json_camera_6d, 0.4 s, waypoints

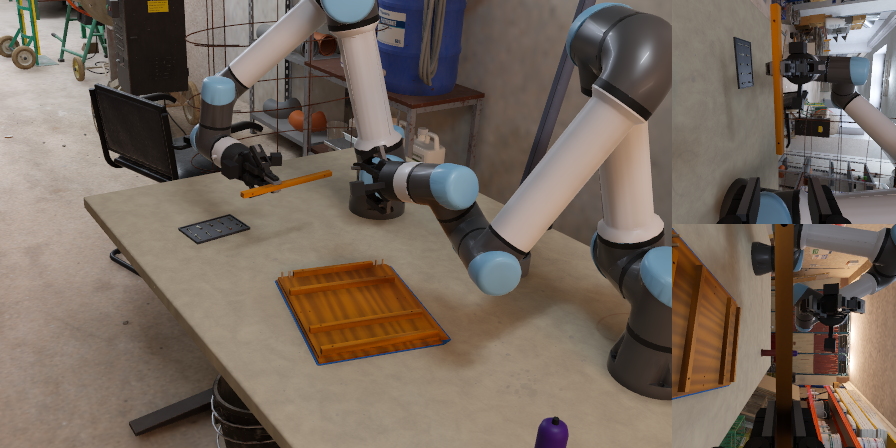R -140 -89 1567, 63 42 -66, 8 -88 -47, 10. L 53 -93 1457, -54 -11 83, -12 -97 -20, 35. Camera 1547, 4 -90 -43
{"right": {"position": [-0.140, -0.089, 1.567], "rotation": [0.775, -0.241, 0.584, 0.084, -0.877, -0.473], "gripper": 0.010}, "left": {"position": [0.053, -0.093, 1.457], "rotation": [-0.833, 0.206, -0.514, -0.117, -0.973, -0.200], "gripper": 0.035}}

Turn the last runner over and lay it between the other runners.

{"right": {"position": [-0.082, -0.087, 1.516], "rotation": [0.822, -0.212, 0.529, -0.077, -0.961, -0.265], "gripper": 0.000}, "left": {"position": [0.055, -0.094, 1.460], "rotation": [-0.832, 0.206, -0.515, -0.105, -0.970, -0.219], "gripper": 0.034}}
